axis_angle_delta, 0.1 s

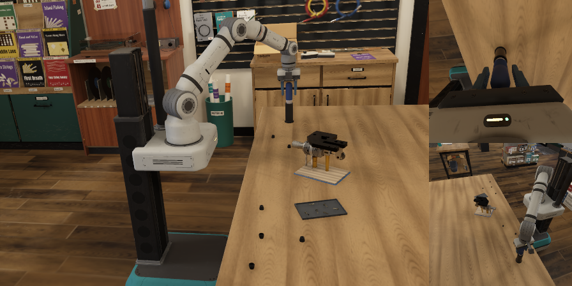R 488 502 156, 0 1 -100, 100 -1 0, 51. Base. Camera 529 -1617 758, -19 91 -38, 98 18 -7

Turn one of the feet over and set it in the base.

position: 0.0 0.0 0.3
